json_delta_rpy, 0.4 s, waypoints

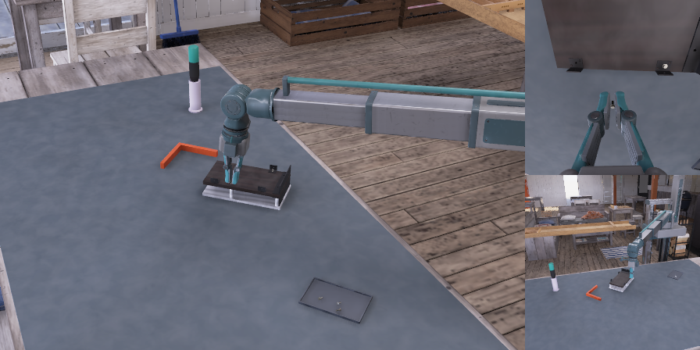R 691 -622 100, 5 -5 -100, -77 63 -7, 6. Base. Camera 1311 812 1097, -38 -76 -54, -90 43 2

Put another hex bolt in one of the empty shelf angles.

{"arm": {"position": {"x": 10.2, "y": -74.8, "z": -0.2}, "rotation": {"roll": 8.9, "pitch": -3.4, "yaw": -2.9}}, "base": {"forward": 0.0, "left": -0.2, "turn_left": 0.0}}
